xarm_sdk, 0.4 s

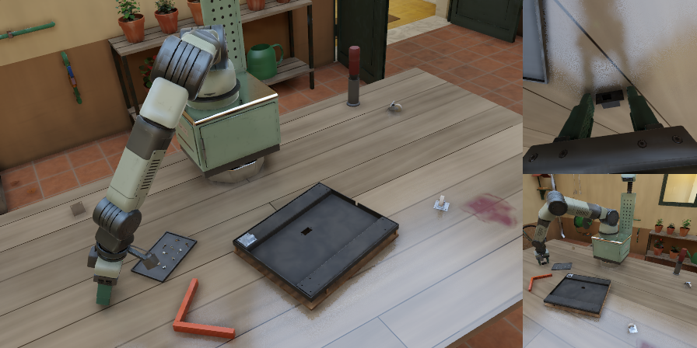R 309 -471 22, -16 -32 -93, 88 -47 1, 50. Camera 1191 -469 869, -73 35 -58, 48 87 -9
arm.set_servo_cartesian([308.9, -470.7, 21.6, 179.6, 20.8, 61.7])
arm.set_gripper_position(451)

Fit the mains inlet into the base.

arm.set_servo_cartesian([308.5, -471.1, 18.6, 179.5, 20.8, 61.6])
